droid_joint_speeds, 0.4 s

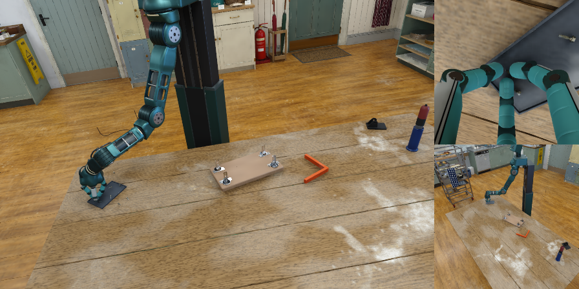R joints 15 23 62 -50 -64 -106, 521 -219 22, 6 -20 -98, -26 94 -21, 11, tips 0 -14 153, 12 7 153, -12 7 153. Torso joints 715. Base. Camera 1107 736 870, -72 -40 -56, -41 90 -11

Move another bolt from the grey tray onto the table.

[0.01, 0.02, -0.07, -0.02, 0.04, 0.04, 1.00, 0.000, 0.015, 0.000, -0.013, -0.009, -0.001, 0.014, -0.007, 0.000, 0.000, 0.000, 0.000, 0.000]
